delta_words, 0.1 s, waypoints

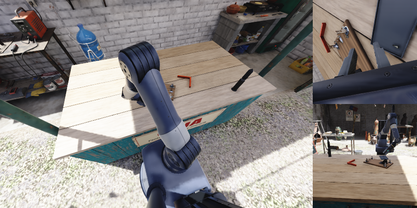R -25 628 471, 64 71 31, -40 64 -66, 36. Base. Camera 1469, 0 82 57, 100 0 0

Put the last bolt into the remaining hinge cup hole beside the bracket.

R left 3 down 1 near 4 tipnear 2 ccw 4 tipright 2 B500500500
